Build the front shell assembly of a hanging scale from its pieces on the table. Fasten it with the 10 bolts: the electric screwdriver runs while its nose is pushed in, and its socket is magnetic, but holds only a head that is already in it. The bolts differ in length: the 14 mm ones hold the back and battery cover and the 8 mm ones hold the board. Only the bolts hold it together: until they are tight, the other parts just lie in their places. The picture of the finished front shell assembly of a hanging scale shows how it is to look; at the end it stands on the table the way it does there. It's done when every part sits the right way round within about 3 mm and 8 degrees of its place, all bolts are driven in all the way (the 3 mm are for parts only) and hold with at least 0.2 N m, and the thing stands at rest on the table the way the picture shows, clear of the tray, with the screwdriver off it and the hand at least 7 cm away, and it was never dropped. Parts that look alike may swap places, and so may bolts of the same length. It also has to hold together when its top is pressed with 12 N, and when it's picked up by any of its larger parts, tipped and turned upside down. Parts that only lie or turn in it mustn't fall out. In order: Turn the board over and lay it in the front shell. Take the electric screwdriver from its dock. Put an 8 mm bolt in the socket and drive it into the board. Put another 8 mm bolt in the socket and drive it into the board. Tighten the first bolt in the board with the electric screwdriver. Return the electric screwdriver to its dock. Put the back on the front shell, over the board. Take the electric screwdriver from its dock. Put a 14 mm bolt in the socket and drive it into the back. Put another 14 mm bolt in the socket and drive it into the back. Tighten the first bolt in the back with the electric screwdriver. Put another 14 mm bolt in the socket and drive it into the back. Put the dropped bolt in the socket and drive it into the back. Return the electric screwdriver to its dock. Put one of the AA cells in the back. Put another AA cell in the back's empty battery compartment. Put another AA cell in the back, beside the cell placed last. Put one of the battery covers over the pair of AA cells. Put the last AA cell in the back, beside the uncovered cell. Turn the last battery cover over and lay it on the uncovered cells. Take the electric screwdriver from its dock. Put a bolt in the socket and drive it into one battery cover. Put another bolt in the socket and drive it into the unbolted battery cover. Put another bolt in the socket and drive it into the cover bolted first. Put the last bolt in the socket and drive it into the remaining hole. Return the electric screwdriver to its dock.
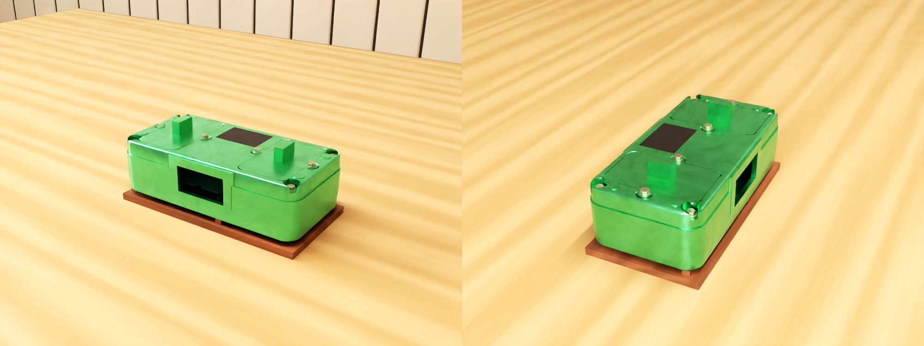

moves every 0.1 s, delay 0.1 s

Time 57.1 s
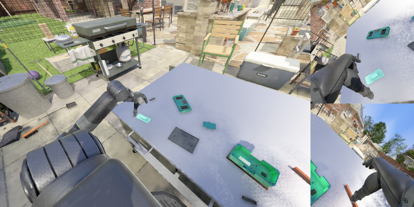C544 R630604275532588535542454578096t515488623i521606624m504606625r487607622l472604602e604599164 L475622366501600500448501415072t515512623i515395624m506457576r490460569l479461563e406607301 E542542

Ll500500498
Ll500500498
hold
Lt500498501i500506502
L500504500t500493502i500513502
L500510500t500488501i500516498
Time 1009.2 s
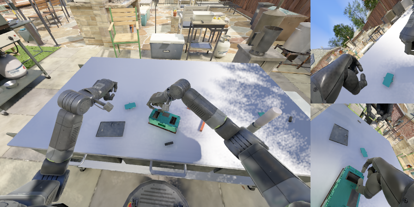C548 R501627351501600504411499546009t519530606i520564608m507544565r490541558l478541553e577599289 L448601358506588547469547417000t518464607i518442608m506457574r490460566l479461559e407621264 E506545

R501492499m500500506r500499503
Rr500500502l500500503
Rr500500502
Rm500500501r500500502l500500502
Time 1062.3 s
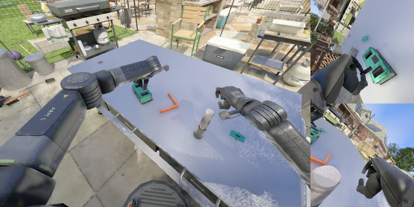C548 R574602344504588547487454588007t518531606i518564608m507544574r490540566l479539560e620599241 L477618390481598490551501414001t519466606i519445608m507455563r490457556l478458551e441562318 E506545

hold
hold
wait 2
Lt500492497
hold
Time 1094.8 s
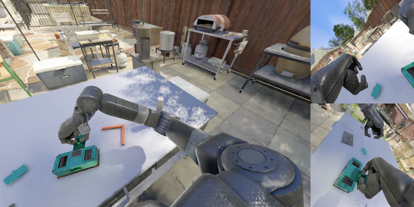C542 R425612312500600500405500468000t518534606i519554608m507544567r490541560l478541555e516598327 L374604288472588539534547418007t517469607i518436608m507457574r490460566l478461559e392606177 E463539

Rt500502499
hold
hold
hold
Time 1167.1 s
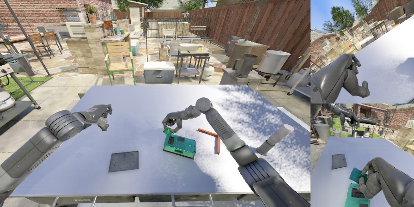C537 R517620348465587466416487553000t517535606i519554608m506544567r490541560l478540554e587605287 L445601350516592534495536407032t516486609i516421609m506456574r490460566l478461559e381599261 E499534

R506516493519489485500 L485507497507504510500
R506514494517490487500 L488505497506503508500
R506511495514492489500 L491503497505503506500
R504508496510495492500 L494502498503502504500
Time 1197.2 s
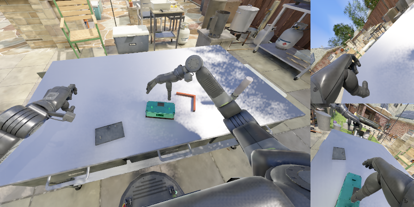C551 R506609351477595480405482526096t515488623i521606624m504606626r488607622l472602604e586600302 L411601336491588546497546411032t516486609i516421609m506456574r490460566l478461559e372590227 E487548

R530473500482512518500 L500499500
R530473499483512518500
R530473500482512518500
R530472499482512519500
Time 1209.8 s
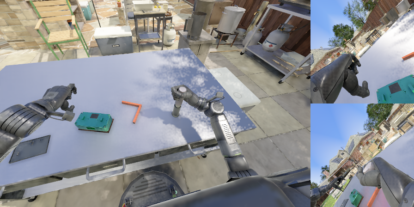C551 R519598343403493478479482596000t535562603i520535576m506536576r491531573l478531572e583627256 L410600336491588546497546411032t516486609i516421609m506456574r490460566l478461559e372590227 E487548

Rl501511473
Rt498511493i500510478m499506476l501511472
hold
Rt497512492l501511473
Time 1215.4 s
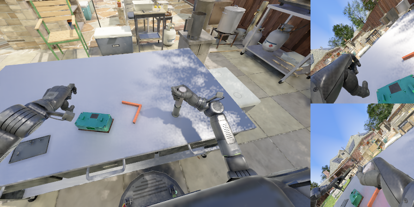C551 R519598343403493478479481596000t536563603i520534575m505534575r491529572l478529571e583627256 L410600336491588546497546411031t516485608i516422609m506456574r490460566l478461559e372590227 E487548

R499471499l501510474 L501503498498498499500t501490499i501511500
R500462500 L501504498498498499500t501494500i502512500
R501460501 L501507497497498499500t501496500i501505500
R501460500 L502509497497497498500t500496500i500505500
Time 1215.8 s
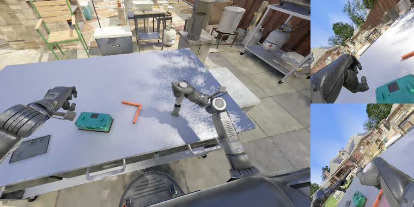C551 R518588343403492478479483596000t536563603i520534575m505534575r491529572l478528571e586625259 L410602336491589544499545410011t517472606i518436608m506456574r490460566l478461559e372591228 E487548

R499461500500500499500i499511477 L502510498496496498500t500495500i500501500
R490463502499498499500l501511474 L502512497495495498500t500503499i501504499
R475466508498495498500 L502514497494494497500t500500498i501507497m500500497r500500497l501500498
R461469514498493498500 L502517496494494497500t500497497i501509496
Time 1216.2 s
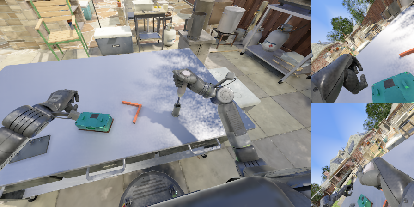C551 R517573343403492477479484596000t536563603i519534575m505534575r491529572l479528570e591620267 L411606335491592539505539408005t517468606i518440608m506456574r490460566l478461559e374593229 E487548

R457470517498492498500 L502518497493494496500m500500497r500500497l501499497
R455469518497491499500 L503519496493494497500t501495499m500500497r500500497l501500497
R455469518497491498500t498511493r498512474 L503517496493493497500t500501502i499494503m500500502r500500502l500500502
R455469517497491498500 L503516495494494497500t500500502m500500502r500500502l500501503
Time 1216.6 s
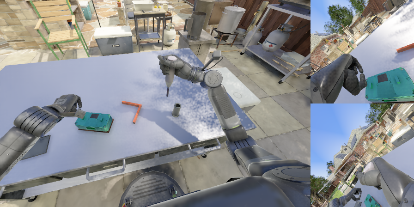C551 R501561349406492466467488594000t536564603i519534574m505533575r491529571l479528570e585614286 L412614333493595530515530406000t518465604i520448604m506457570r490460562l479460556e377597231 E487548

R456469517497491498500 L503514496494495497500t500501502i499494503r500500502
R456469516497491498500 L502512496495496498500m500500502r500500502
R456468516497492498500 L502510497496496498500l500500501
R457468515498492498500i500511477l500511475 L502508497497496498500m500500502
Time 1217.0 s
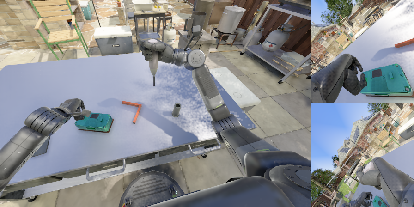C551 R483549356412491454455492589000t537565602i519534574m506533574r491528571l479528570e572604304 L413620331495598521523522405001t518465606i518442608m506457572r490460565l479461559e379600233 E487548

R461471514498492498500t497510493 L502506497497497499500
R468476512498494498500r499513475 L502504497
R478483508499496499500 L501502498499499500500
R489489504500498499500
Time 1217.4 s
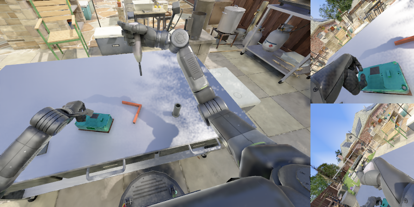C551 R468539362417491445445496583000t537565602i519534574m506533574r491528571l479527570e557592315 L413624330495598517527518405001t518465606i518441608m506457574r490460566l479461560e381601234 E487548

R496495501
R500497500
hold
hold
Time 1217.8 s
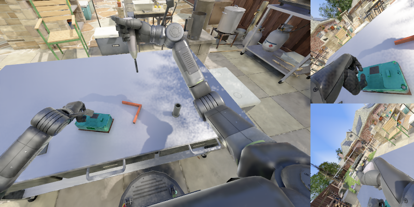C551 R464536363418491443443497582000t537565602i519534574m506533574r491528571l479527570e553588317 L413624330496599517528517405001t518465606i518441608m506457574r490460566l479461560e381602234 E487548

Ri501511477
hold
B500503500
Rt497509494 B498510500
B496522500
L498499498500500499500 B494533500
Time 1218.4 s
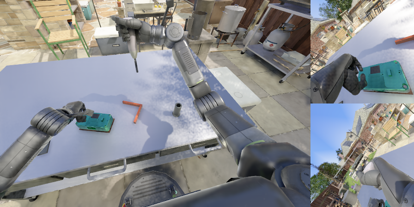C551 R464536363418490443443497582000t537565602i520534574m506533574r491528571l479527570e552588316 L413624330495599516528517405001t518465606i518441608m506457574r490460566l479461560e380601233 E487548

B493543500
L497500498 B492551500
Ri500511478 B491557500
B490561500
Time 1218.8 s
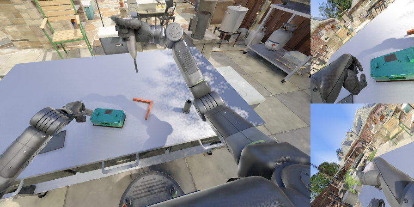C551 R464536363418491443443497582000t537565602i520534574m506533574r491528571l479527570e556588318 L413624330496599516528517405001t518465606i518441608m506457574r490460566l479461560e383601234 E487548

B489562500
B490560500
Rt497509495 B490557500
Rr498513475 B492550500
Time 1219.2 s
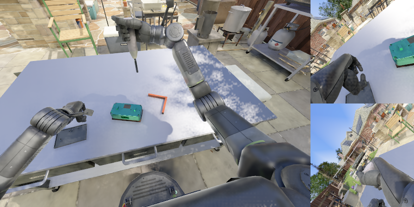C551 R464536363418491443443497582000t537565602i519534574m506533574r491528571l479527569e557589318 L414624330496599516528517405001t518465606i518441608m506457574r490460566l479461560e384601235 E487548

Rl501512475 B493542500
B495532500
B496521500
Rm498508477l500511475 B498510500
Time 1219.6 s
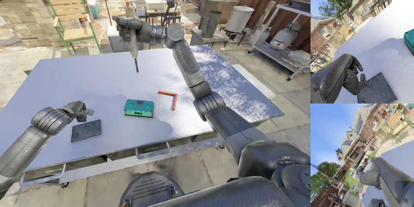C551 R465536363418491443443497582000t537565602i519534574m506533574r491528571l479527570e556589317 L414624330496599516528517405001t518465606i518441608m506457574r490460566l479461560e383602235 E487548

hold
hold
hold
hold
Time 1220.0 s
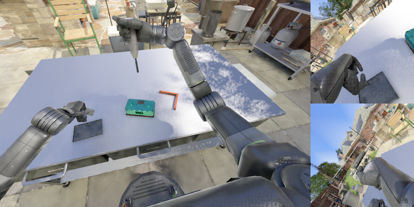C551 R465536363418490444444497582000t537565602i519534574m505533574r491528571l479527569e553589316 L414624330496599516528517405001t518465606i518441608m506457574r490460566l479461560e381602234 E487548

hold
R500498498501500499500
hold
Rm499508477
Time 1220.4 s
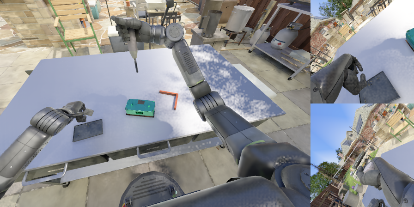C551 R464536363418491443443497582000t537565602i519534574m505533574r491528571l479527569e553588317 L413624330496599516528517405001t518465606i518441608m506457574r490460566l479461560e381601234 E487548

hold
Rt497510493
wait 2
Rr499513476
Rt497509494 L501500499
L501503499
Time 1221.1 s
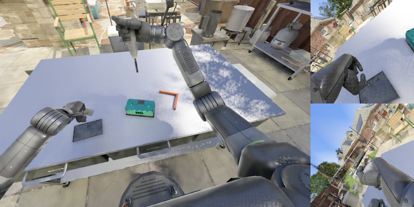C551 R464536363418491443443497582000t537565602i519534574m505533574r491528571l479527569e553588317 L413624330496599516528517405001t518465606i518441608m506457574r490460566l479461560e381601234 E487548

L501509499
L502519500
L502527500
Rl501512475 L502530500
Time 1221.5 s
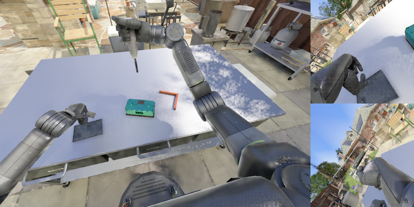C551 R464536363418491443443497582000t537565602i519534574m505533574r491528571l479527569e553588317 L414630330496599516528516405001t518465606i518441608m506457574r490460566l479461560e382603233 E487548

L502529499
L502522499
Rt497509495 L501513499500500501500
L501505499
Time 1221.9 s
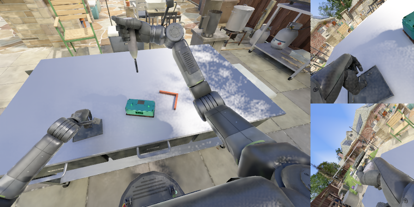C551 R464536363418491443443497582000t537565602i519534574m505533574r492528571l479527570e553588317 L414640330496599516528517405001t518465606i518441608m506457574r490460566l479461560e384607230 E487548

Rl500511475
hold
hold
hold
hold
Rr498513476
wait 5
L502500500
L505504502500499500500
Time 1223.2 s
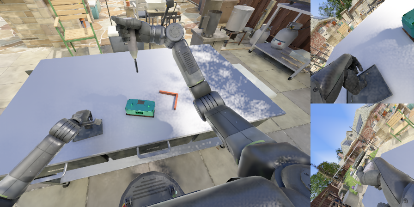C551 R464536363418491443443497582000t537565602i519534574m505533574r491528571l479527569e553588317 L414641330496599516528517405001t518465606i518441608m506457574r490460566l479461560e385607229 E487548

L507508504
Rt497510493 L507510505500498500500
L505510504
L504508501
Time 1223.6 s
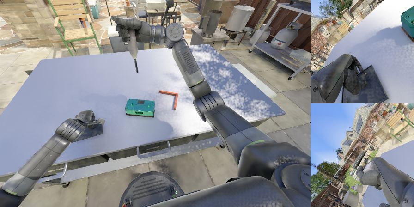C551 R464536363418491443443497582000t537565602i519534574m505533574r491528571l479527569e553588317 L416645332496599516530516406001t518465606i518441608m506457574r490460566l479461560e387609231 E487548

L502506499
Rt497509494
Ri501511479
hold
hold
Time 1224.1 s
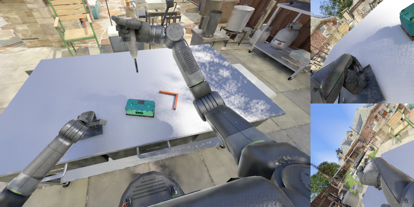C551 R464536363418491443443497582000t537565602i520534574m505533574r491528571l479527569e553588317 L417647332495599516530517406001t518465606i518441608m506457574r490460566l479461560e389611231 E487548

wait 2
Ri500511479 Lt499495500i500505500
L501500498
Rt497509495 L501501498t500496500
L501500498499500500500i501505500
L500500498498500499500t500498500
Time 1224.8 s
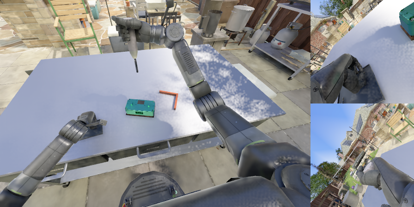C551 R464536363418491443443497582000t537565602i519534574m505533574r491528571l479527569e553588317 L417647332495599516530516406000t517461606i519445608m506457574r490460566l479461560e389611231 E487548

Rr499513476 L501500498497500499500t500497500
L501501498495500498500t500499499i500501499l500500499
L501501498493500498500i500502498m500500497r500500497l500500498
L500501498492500498500l501500497
